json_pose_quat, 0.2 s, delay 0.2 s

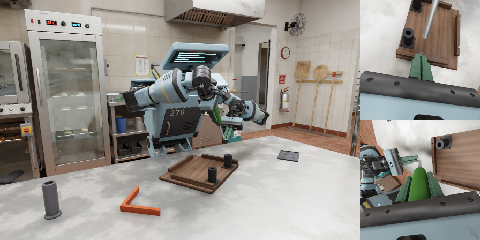R 550 -90 256, -32 56 -77, 45 -62 -64, 34. L 480 29 119, 37 -62 -69, -86 -51 1, 2. Base. Camera 1323 -665 421, -87 45 -19, 46 89 -1
{"right": {"position": [0.550, -0.090, 0.256], "rotation": [0.333, -0.897, -0.281, 0.074], "gripper": 0.034}, "left": {"position": [0.480, 0.029, 0.119], "rotation": [0.195, 0.801, -0.453, 0.339], "gripper": 0.002}, "base": [0.000, 0.000, 0.000]}

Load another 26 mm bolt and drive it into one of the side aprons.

{"right": {"position": [0.549, -0.090, 0.257], "rotation": [0.334, -0.897, -0.281, 0.074], "gripper": 0.024}, "left": {"position": [0.483, 0.015, 0.120], "rotation": [0.202, 0.794, -0.459, 0.344], "gripper": 0.004}}
